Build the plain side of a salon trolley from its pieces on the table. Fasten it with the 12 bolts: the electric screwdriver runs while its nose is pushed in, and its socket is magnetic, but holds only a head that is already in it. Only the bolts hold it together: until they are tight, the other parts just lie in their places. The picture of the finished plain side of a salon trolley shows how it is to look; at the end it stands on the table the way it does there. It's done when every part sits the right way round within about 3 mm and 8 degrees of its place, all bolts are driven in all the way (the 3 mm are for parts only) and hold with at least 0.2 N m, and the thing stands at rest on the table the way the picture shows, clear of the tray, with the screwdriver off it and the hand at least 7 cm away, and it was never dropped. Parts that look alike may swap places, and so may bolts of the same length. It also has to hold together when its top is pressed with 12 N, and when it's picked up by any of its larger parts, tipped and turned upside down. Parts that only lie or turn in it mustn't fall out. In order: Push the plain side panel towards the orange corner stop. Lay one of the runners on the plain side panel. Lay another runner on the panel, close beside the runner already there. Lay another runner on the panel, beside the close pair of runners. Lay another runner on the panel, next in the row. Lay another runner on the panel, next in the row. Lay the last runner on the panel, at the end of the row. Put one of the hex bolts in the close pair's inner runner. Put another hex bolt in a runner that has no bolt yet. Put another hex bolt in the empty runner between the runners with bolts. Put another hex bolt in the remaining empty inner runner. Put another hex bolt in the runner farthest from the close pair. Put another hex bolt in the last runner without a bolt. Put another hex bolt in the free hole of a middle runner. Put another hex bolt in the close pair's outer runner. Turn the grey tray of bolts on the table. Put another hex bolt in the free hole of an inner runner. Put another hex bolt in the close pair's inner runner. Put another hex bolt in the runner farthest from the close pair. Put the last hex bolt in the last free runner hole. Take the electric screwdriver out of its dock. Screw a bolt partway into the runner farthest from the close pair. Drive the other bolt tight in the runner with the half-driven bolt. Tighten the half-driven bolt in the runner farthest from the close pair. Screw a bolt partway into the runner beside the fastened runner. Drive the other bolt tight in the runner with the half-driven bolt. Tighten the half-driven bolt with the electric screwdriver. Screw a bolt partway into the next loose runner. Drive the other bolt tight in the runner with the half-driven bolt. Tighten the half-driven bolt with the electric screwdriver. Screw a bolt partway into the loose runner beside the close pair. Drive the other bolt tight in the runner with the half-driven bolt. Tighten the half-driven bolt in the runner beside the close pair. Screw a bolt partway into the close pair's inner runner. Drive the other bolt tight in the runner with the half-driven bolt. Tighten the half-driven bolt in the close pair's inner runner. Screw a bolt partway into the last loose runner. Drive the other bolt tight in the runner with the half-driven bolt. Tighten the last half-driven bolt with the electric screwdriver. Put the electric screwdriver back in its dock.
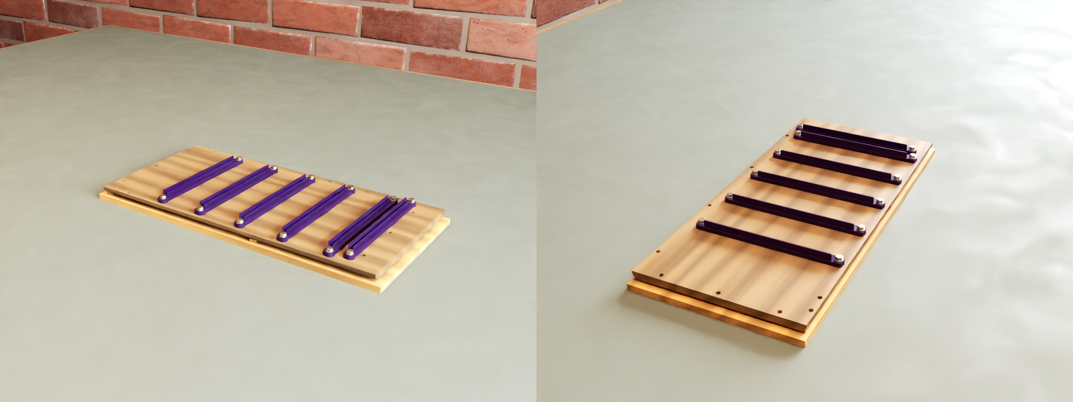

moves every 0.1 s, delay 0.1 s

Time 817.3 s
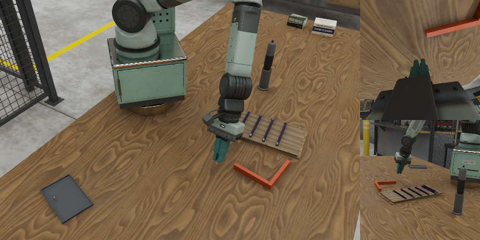C539 R530686429482592466577491437006e539563493

R546501525501495507500
R544501526501497504500
R545502528
R542502528
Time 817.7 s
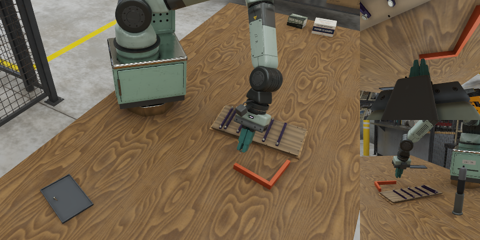C539 R549686440476591466581500442006e548575515

R543502531
R541502532
R540502533
R538503533
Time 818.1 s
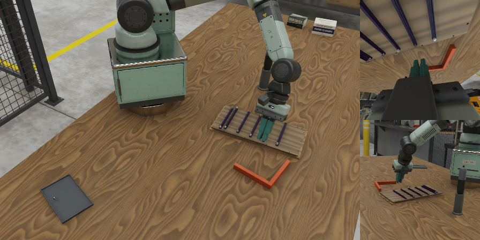C539 R569687455476591466581500442006e550583529

R538503535
R537504537
R536504539
R534505538
